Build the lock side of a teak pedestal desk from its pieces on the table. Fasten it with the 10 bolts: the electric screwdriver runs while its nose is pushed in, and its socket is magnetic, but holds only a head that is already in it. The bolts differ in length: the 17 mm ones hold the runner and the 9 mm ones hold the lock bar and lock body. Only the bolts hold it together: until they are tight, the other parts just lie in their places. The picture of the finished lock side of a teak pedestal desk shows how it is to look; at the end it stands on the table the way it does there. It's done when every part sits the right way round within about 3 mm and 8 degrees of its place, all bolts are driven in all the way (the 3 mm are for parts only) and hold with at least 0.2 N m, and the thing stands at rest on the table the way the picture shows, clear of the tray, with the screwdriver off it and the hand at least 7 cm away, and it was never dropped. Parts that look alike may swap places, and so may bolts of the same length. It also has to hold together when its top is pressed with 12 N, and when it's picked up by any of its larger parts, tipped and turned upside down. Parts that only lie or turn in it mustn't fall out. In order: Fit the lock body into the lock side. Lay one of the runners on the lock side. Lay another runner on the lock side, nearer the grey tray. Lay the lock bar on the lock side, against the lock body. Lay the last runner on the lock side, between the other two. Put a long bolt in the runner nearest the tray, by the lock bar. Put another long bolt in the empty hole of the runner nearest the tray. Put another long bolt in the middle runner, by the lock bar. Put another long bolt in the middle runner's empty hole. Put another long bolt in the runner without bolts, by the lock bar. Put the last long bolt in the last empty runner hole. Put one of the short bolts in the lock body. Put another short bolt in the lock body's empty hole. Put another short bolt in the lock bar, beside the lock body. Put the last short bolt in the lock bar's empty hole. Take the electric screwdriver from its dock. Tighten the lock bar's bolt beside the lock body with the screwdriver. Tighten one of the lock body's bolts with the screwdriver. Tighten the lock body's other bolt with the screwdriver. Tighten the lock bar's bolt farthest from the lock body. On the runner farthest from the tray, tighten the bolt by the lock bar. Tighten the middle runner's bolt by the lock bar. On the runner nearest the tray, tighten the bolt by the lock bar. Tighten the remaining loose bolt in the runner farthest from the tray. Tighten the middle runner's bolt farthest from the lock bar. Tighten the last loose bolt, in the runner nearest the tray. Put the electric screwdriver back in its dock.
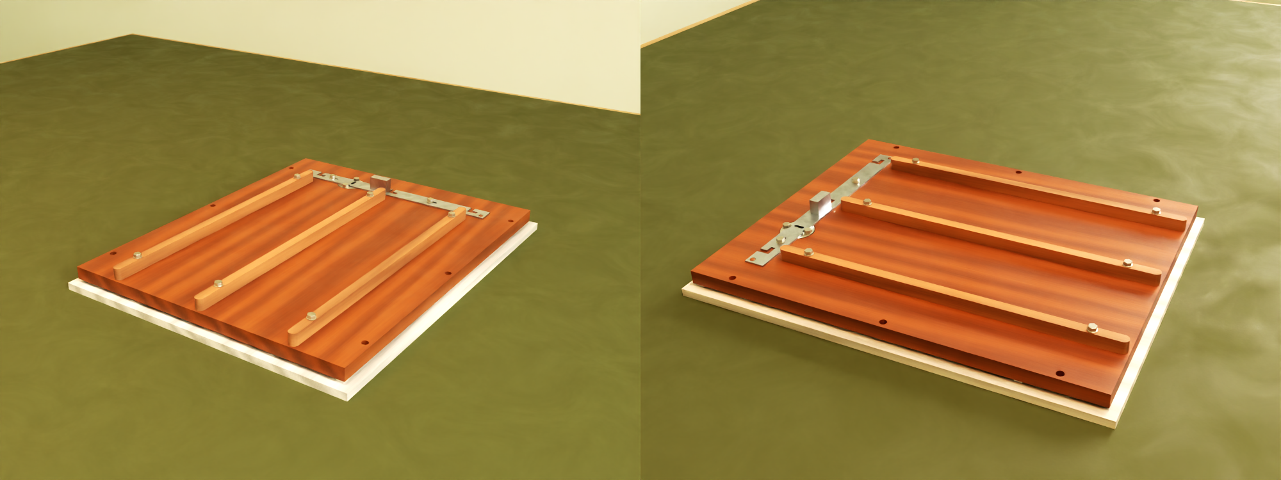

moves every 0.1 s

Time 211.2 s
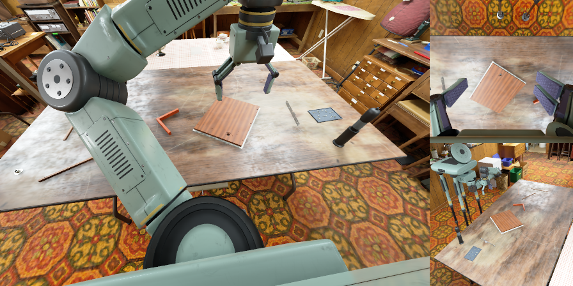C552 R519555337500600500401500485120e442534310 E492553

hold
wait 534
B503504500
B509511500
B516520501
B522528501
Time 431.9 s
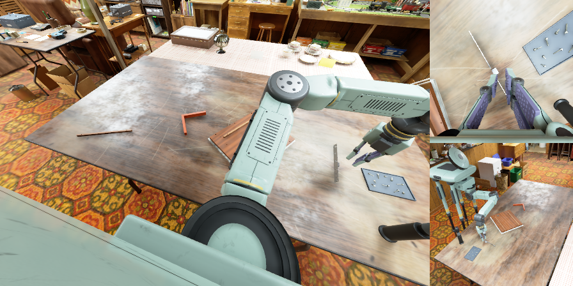C553 R632614323499600501563502422013e542554331 E519553

R503501508505490505500
R505502514509483508500
R507503518511478511500
R507504520510476512500
R507503518508478512500
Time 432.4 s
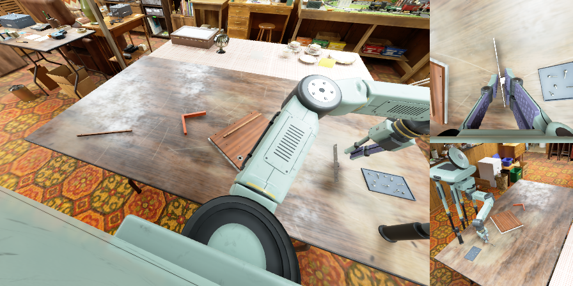C553 R634616331479597512583524450013e555552323 E519553

R505502512506485509500
R503502507504492505500
R501501503502496502500
hold
R500500500
hold
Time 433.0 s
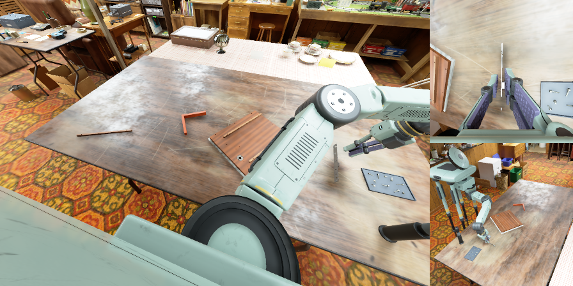C553 R635616334471595513586532461013e564554317 E519553

hold
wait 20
R499503500
R498506501
R496512502
R495516502
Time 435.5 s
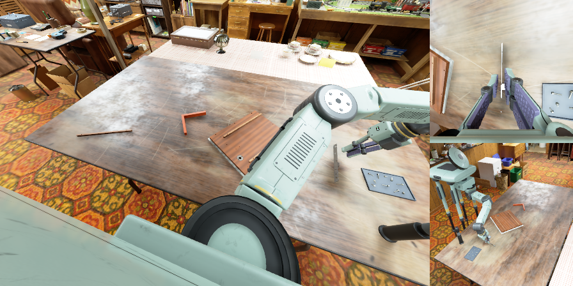C553 R635619334471595513586532461013e563555318 E519553

R495519502
R495519502
R496515501
R497509501
hold
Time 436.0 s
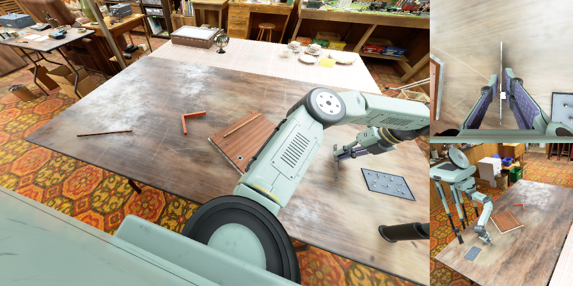C553 R633627335471595513586532461013e561559320 E519553

R500501500
hold
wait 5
R500500500500500500487
hold
hold
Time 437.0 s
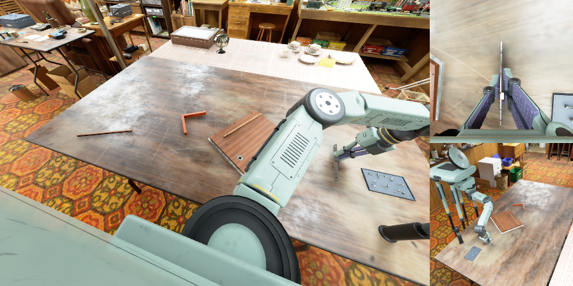C553 R632627335471595513586532461002e561559321 E519553

hold
hold
hold
hold
hold
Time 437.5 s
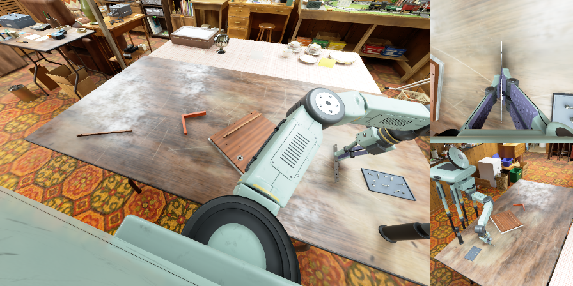C553 R632627335471595513586532461001e561559321 E519553

hold
hold
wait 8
R499500500499500497500
R498499501497500494500
R497499502495500490500
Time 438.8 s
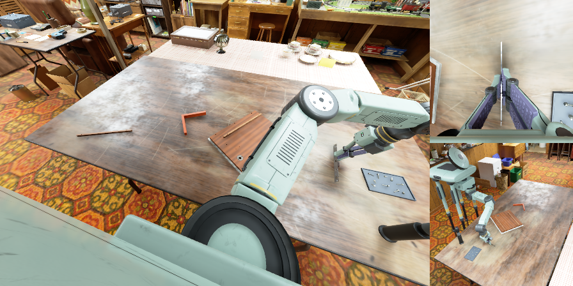C553 R632627335476597511588526460001e558558323 E519553

R497499502493500486500
R497499502492500484500
R496499502492500484500
R496500502492500484500
R496500503492500484500
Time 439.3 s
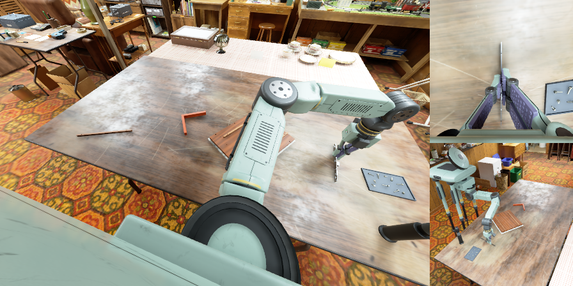C553 R630627336505600498591495459001e539559333 E519553

R496500503492500484500
R497500502492500484500
R496500502492500484500
R496501502492500484500
R496501502492500484500
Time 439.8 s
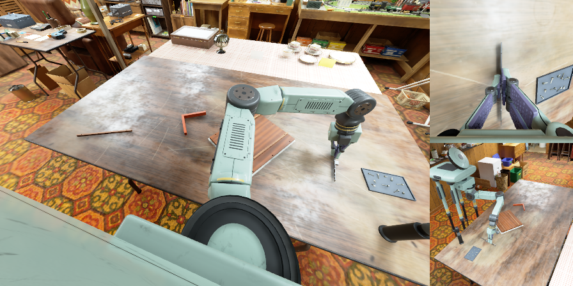C553 R628627337534593485585463462001e519568339 E519553

R498501502493500486500
R498501501496500490500
R499500500498500494500
hold
R500500500499500500500
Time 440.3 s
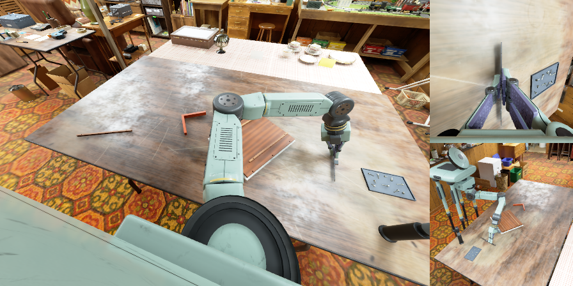C553 R627627337545587480579450464001e510575340 E519553

hold
hold
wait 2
R500500501500500500514
R500500500502500504500
R500500500505500510507
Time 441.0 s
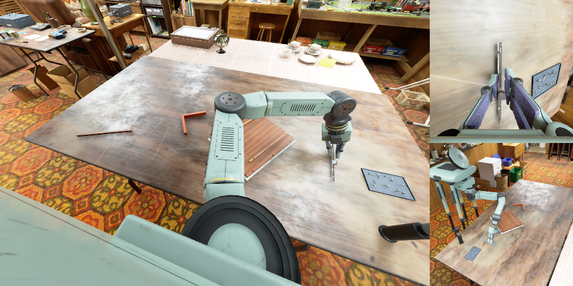C553 R627628337542589481581454463018e511574340 E519553

R501500499507501515500
R502500499508500517500
R503501499508500517507
R504501499508500517514
R503502499508500517500
